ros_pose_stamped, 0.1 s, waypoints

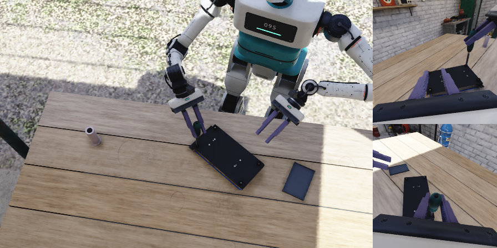R 577 -119 225, 46 57 -69, 78 -62 1, 31. L 488 122 215, 82 -38 -42, -42 -91 0, 40. Base. Camera 1207 166 1661, -40 -22 -89, -41 91 -4
right_pose: {position: {x: 0.5765, y: -0.1188, z: 0.2249}, orientation: {x: -0.826, y: -0.400, z: -0.358, w: 0.169}}
right_gripper: {position: 0.0305}
left_pose: {position: {x: 0.4880, y: 0.1224, z: 0.2147}, orientation: {x: 0.824, y: -0.181, z: 0.524, w: 0.117}}
left_gripper: {position: 0.0402}
base: {forward: 0.0000, left: 0.0000, turn_left: 0.000}

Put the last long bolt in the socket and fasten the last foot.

right_pose: {position: {x: 0.5760, y: -0.1204, z: 0.2249}, orientation: {x: -0.827, y: -0.399, z: -0.356, w: 0.173}}
right_gripper: {position: 0.0206}
left_pose: {position: {x: 0.4880, y: 0.1225, z: 0.2144}, orientation: {x: 0.827, y: -0.179, z: 0.520, w: 0.118}}
